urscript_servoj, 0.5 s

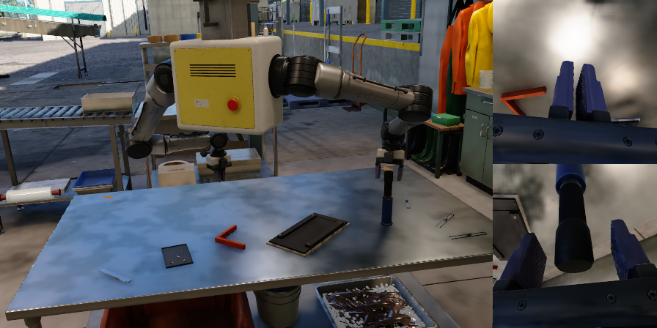R joints 63 56 -94 81 85 -74 26, 466 -421 201, -25 0 -97, 0 -100 0, 70. L joints 8 44 -41 115 38 -89 106, 340 259 159, 0 -1 -100, 87 -50 0, 8. Torso joints 540. Base. Camera -1267 -712 819, 84 44 -31, 45 -89 -5
servoj([1.0967, 0.9827, -1.6453, 1.4153, 1.4877, -1.2998, 0.4496]) # right
rq_move(66) # right
servoj([0.1357, 0.7740, -0.7153, 2.0107, 0.6602, -1.5506, 1.8515]) # left
rq_move(234) # left
set_torso([0.540])
set_base([0.000, 0.000, 0.0000])

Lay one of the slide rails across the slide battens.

servoj([1.1628, 1.0451, -1.6092, 1.5215, 1.5028, -1.3982, 0.4837]) # right
rq_move(231) # left
